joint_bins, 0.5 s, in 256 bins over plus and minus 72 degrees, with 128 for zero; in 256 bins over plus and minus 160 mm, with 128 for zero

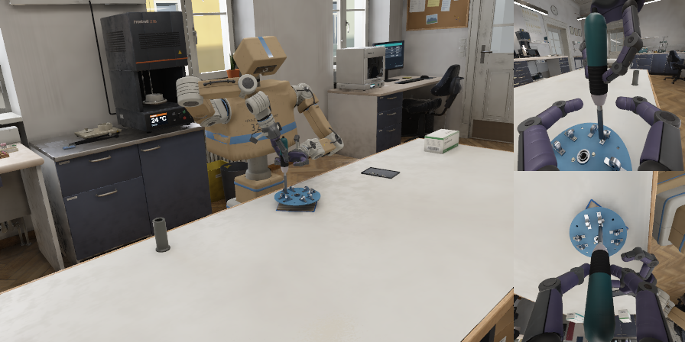R joints 128 43 -108 112 -62 25 6, 408 -194 198, 13 37 -92, -94 34 1, 24, tips 0 -19 145, 0 21 146. L joints 39 9 -70 102 0 -18 126, 396 -168 162, 42 -91 0, -91 -42 0, 44, tips 0 31 130, 0 -30 131. Torso joints 394. Base. Camera 1536 -1216 643, -75 59 -31, 63 77 -7

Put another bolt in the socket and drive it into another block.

128 127 128 129 128 127 129 18 128 128 128 128 128 128 128 128 128 128 128 128 128 89 128 128 128 128 128 128 128 128 128 128
